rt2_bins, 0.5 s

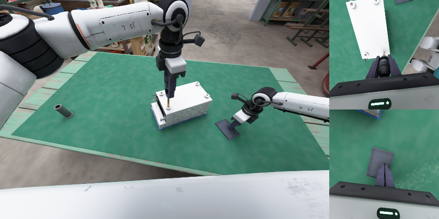R 407 -399 15, 0 0 -100, 50 -87 0, 2. L 476 -42 249, 0 -1 -100, -96 -30 0, 30. Base. Camera 143 -4 585, 58 -3 -81, -5 -100 0

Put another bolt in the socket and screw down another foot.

0 128 128 128 128 128 128 255 127 124 128 128 128 128 255 128 128 128
